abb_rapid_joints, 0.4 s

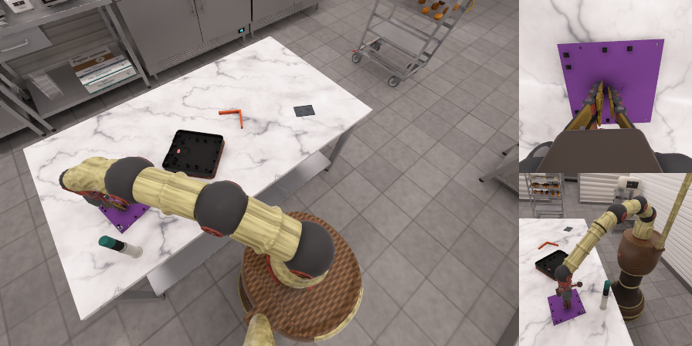R joints -33 64 19 44 -4 54 23, 695 416 29, 1 -6 -100, 21 -98 6, 10. Torso joints 271. Base. Camera 32 157 984, 38 -31 -88, -62 -78 1
MoveAbsJ [-33.1,63.6,19.1,44.3,-4.0,53.7,23.4], vmax, fine, tool0;
g_MoveTo 9.8;
Set_torso [270.8];
Set_base [0.0,0.0,0.0];

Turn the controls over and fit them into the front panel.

MoveAbsJ [-32.6,59.8,19.6,46.9,-3.8,54.6,19.9], vmax, fine, tool0;
g_MoveTo 0.0;
Set_base [-0.1,-0.1,0.0];
